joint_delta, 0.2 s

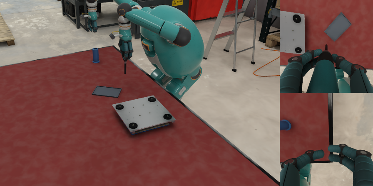R joints 78 112 -31 126 -67 91 -45, 385 -347 139, 0 0 -100, 0 -100 0, 8, tips 0 -13 129, 12 12 130, -12 12 130. L joints 131 90 -70 105 -67 108 -41, 465 299 238, 0 0 -100, 0 -100 0, 22, tips 0 20 145, 12 -18 146, -12 -21 146. Torso joints 324. Base. Camera 1135 1636 913, -43 -74 -52, -87 49 2

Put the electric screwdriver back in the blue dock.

R500500501501500501501501t500500500i500499500m500500500 L501501501500501501500485t500468483i500522490m500529487 B499479500
